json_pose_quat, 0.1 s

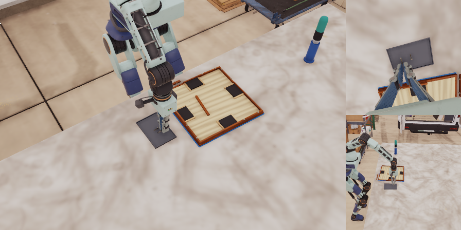R 527 -230 46, -1 1 -100, -100 1 1, 5. Base. Camera 1214 -636 1099, -53 34 -78, 56 83 -1
{"arm": {"position": [0.527, -0.230, 0.046], "rotation": [0.002, 0.704, -0.710, -0.006], "gripper": 0.005}, "base": [0.000, 0.000, 0.000]}

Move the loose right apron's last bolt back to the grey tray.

{"arm": {"position": [0.527, -0.230, 0.033], "rotation": [0.001, 0.704, -0.710, -0.005], "gripper": 0.000}}
